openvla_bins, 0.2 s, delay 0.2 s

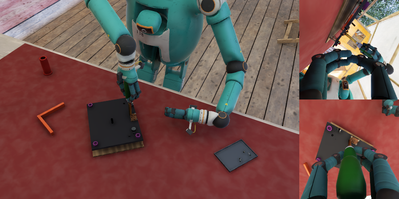R -86 -17 1075, -2 72 69, 71 49 -50, 19, tips 0 -18 145, 12 19 146, -12 16 146. L 63 48 1121, -98 -15 14, -11 -16 -98, 0, tips 0 4 128, 12 -3 129, -12 -4 130. Base. Camera 918, 1 -71 -70

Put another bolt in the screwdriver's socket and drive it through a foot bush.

128 125 125 128 129 129 7 128 128 128 128 128 128 128 128 128 128 128 128 128 128 128 0 128 128 128 128 128 128 128 128 128 128 128 128
